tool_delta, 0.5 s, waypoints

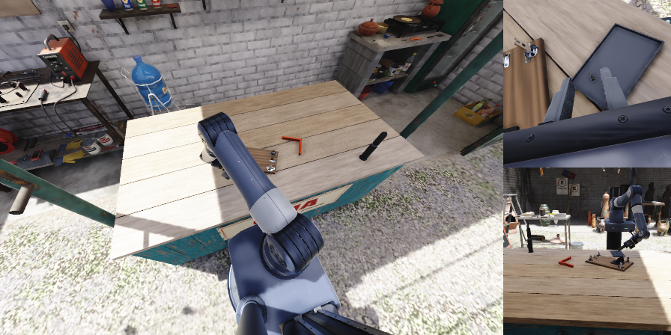R -38 777 477, 77 62 -16, -22 3 -97, 36. Base. Camera 1604, 0 82 57, 100 0 0

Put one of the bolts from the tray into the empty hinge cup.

R485501510501522495500 B500500500
